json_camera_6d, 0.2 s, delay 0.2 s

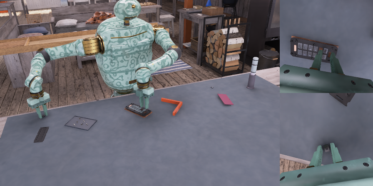R -557 125 1383, 5 89 46, -66 37 -65, 25. L 25 71 1356, 5 88 47, 75 27 -60, 24. Base. Camera 1503, -5 -88 -47
{"right": {"position": [-0.557, 0.125, 1.383], "rotation": [0.749, 0.272, -0.604, -0.660, 0.375, -0.651], "gripper": 0.025}, "left": {"position": [0.025, 0.071, 1.356], "rotation": [0.657, -0.384, 0.649, 0.752, 0.274, -0.599], "gripper": 0.024}, "base": [0.000, 0.000, 0.000]}

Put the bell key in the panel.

{"right": {"position": [-0.557, 0.123, 1.382], "rotation": [0.750, 0.271, -0.604, -0.660, 0.373, -0.652], "gripper": 0.020}, "left": {"position": [0.025, 0.071, 1.356], "rotation": [0.657, -0.384, 0.649, 0.752, 0.273, -0.599], "gripper": 0.024}, "base": [0.000, 0.000, 0.000]}
